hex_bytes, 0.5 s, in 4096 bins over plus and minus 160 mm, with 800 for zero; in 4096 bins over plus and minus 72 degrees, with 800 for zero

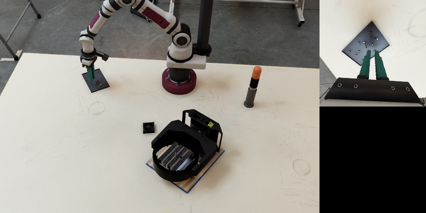R -339 1224 1328, -5 100 2, -33 0 -94, 12. Camera 1267, 0 73 68, 100 0 0

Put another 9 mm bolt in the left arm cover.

7EE7EE810800800800D93
